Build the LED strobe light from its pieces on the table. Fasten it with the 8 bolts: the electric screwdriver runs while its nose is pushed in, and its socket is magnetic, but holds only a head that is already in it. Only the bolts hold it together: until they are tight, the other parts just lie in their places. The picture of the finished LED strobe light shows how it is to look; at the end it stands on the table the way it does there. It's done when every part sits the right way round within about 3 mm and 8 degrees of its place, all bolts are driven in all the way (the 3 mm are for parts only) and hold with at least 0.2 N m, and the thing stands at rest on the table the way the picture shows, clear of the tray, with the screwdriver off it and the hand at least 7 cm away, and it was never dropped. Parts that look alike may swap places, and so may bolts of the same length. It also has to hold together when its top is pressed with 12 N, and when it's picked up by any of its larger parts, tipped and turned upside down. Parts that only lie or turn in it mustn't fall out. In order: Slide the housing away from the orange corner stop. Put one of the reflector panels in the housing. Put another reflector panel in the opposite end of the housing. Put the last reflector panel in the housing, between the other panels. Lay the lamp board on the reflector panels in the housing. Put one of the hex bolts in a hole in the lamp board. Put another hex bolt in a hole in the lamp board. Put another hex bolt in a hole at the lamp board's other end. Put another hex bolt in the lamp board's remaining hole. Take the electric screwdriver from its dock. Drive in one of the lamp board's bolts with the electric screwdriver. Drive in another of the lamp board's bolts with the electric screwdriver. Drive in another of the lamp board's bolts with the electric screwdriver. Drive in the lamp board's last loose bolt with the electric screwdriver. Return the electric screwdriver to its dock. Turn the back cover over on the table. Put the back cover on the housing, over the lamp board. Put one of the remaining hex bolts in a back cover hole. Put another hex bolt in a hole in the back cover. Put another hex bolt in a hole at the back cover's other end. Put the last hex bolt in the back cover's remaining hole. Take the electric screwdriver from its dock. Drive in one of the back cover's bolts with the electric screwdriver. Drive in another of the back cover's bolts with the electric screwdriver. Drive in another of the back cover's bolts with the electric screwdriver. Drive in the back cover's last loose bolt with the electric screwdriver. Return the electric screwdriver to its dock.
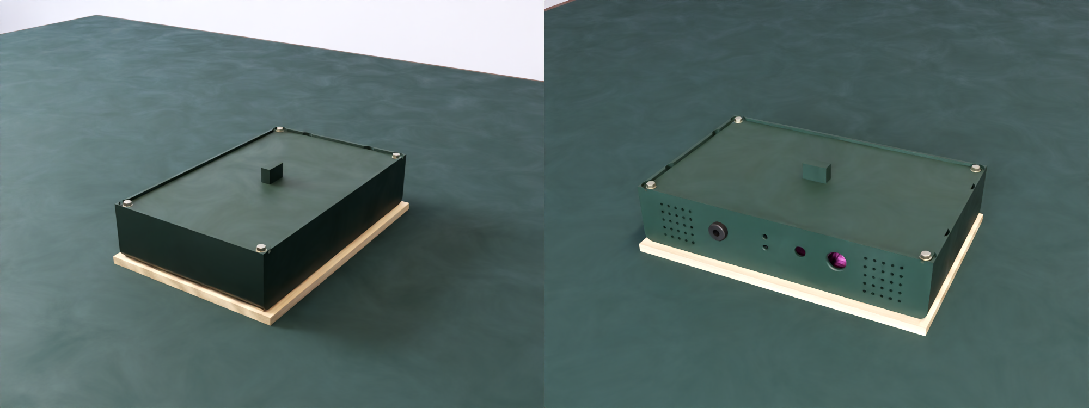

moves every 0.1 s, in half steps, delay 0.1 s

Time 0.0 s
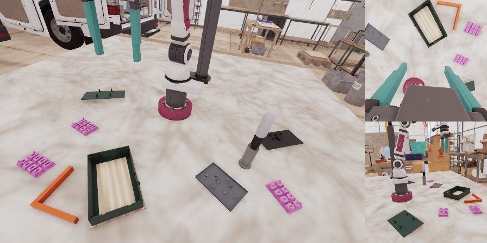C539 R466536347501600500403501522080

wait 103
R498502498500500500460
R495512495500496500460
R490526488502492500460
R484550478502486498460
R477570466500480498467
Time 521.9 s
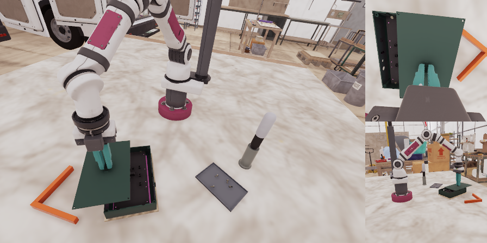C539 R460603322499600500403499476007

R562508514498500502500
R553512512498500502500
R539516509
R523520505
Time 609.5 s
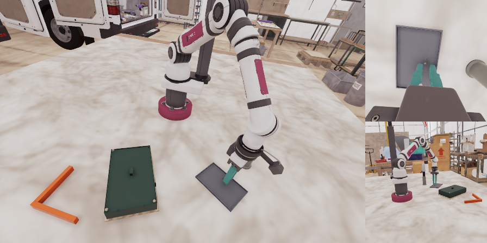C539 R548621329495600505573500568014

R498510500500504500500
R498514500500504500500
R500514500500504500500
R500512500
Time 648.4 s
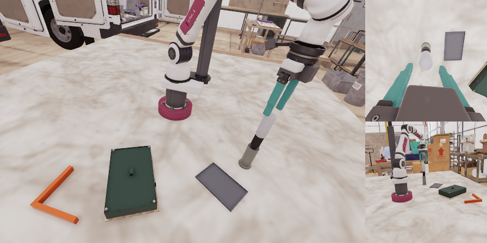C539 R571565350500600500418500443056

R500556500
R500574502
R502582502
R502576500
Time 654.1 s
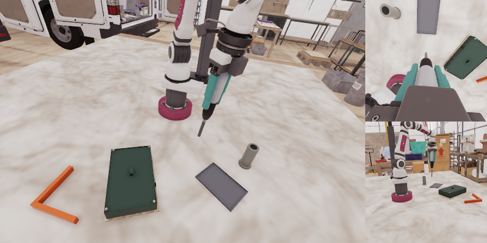C539 R522562347493599509425501434034

R401518494507492508500
R403520495505492507500
R409520496505492507500
R418520498505494507500
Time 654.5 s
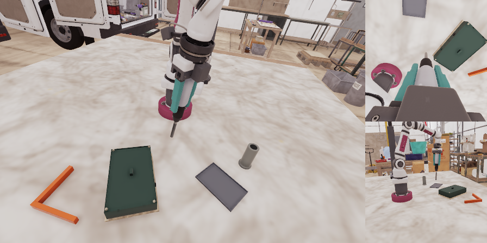C539 R499566345489598514429502430034

R441514499503494507500
R462510498
R482504498
R492502500
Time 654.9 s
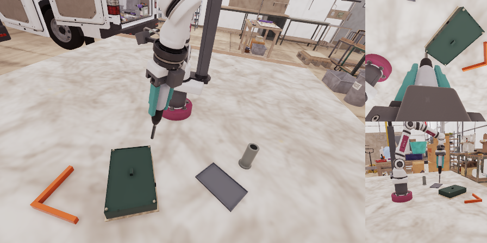C539 R488569345485598515431501427034

R498498500502498500500
R500498500
hold
hold
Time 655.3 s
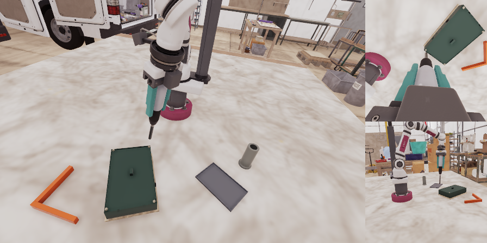C539 R487569345485598516432501427034

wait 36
R500500502498500500500
R496510509497500497500
R491520514495502495500
R486530517493502492500
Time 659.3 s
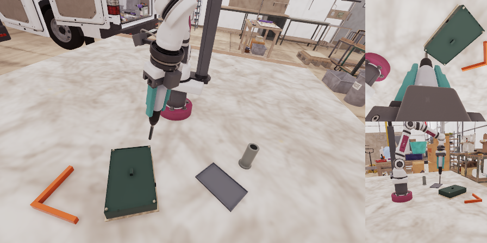C539 R487571346486598514432501427034

R486534515493500492500
R490532510495498495500
R495524503
R500516500
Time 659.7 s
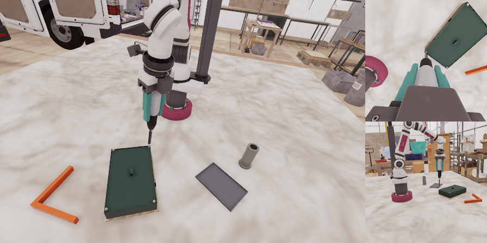C539 R484578349491599510432501427034

R500508498
hold
R498500500498500500500
hold
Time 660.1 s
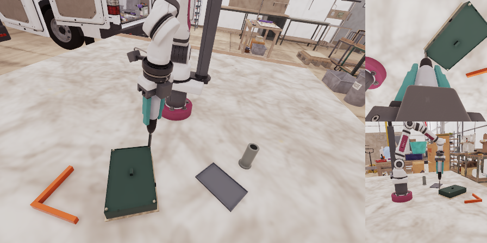C539 R484580349491599510432501427034

R498498502
R497498503
R497498503
R497498503
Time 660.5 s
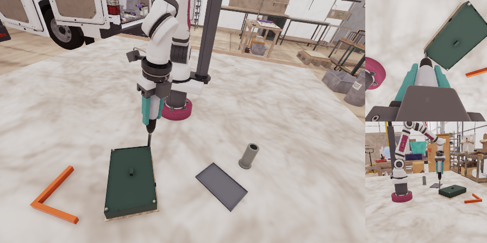C539 R484580349491599509432501427034

R495498503
R492498507497502497500
R490500510493502492500
R487500512492500490500
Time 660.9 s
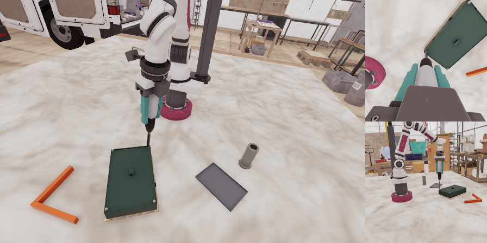C539 R483580350492599508432500427034

R487500512493500492500
R488500510493500492500
R490500510492500492500
R490500508492500492500
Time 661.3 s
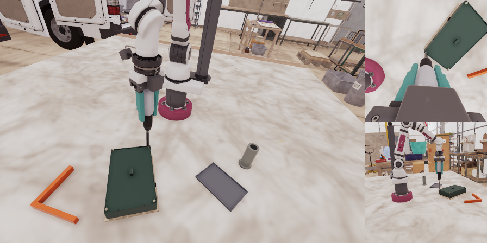C539 R480580352499600502431501427034

R495500505493500494500
R502502498500498500500
R508502493505498505500
hold
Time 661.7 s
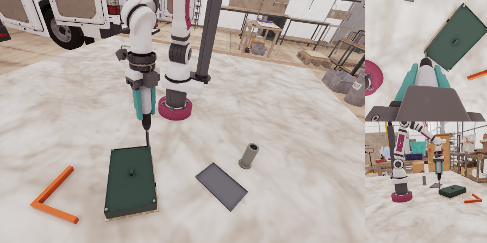C539 R480580353502600498432501427034

hold
hold
hold
hold
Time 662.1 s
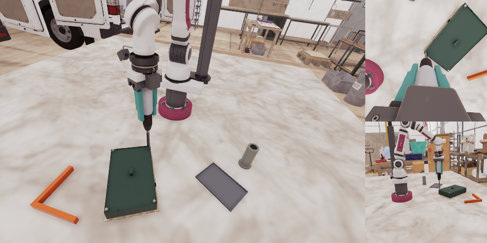C539 R480580352502600499432501427034

hold
hold
R500504500
R502506500
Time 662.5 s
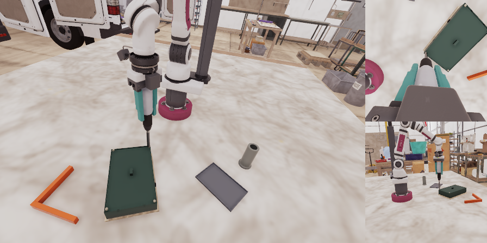C539 R480580352502600499432501427034

R502506500
R500508500
hold
R500508500
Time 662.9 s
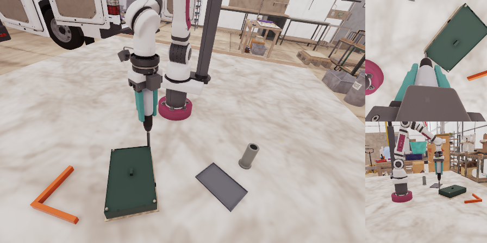C539 R481581352502600499432501427034

hold
hold
R500506500
R500506500
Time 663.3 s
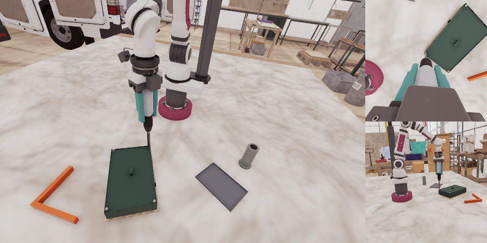C539 R481581352501600499432500427034

R500506500
hold
R500506500
hold
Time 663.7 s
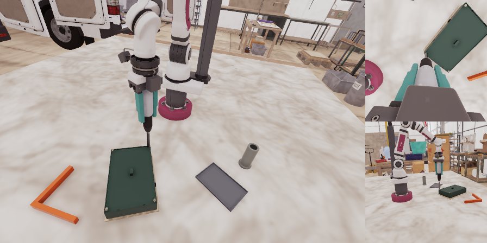C539 R481581352501600499432501427034

hold
R500506498
hold
R498506498
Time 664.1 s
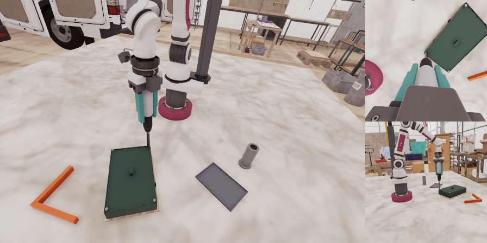C539 R481582352501600500432501427034

R498506498
R498506498
R498506498
R498508498
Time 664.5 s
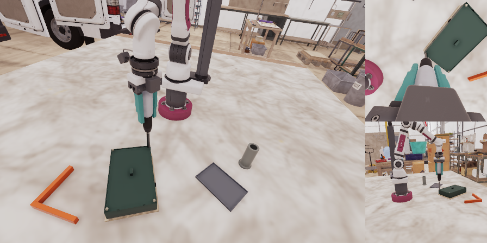C539 R480582352502600500432501427034

R499508496
R499508496
R499508496
R499508496
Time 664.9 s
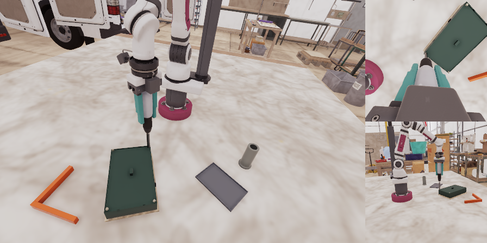C539 R480582352502600501432502427034

hold
hold
hold
hold
